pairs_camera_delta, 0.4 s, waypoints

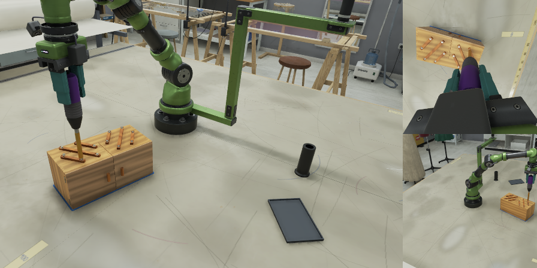R -291 -88 682, -5 87 49, -35 45 -82, 37. Camera 1348, 6 -86 -51

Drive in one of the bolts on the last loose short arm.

position x=+0 y=+0 z=-2 rotation rx=-0.8 ry=+12.8 rz=+7.5 grip=-10
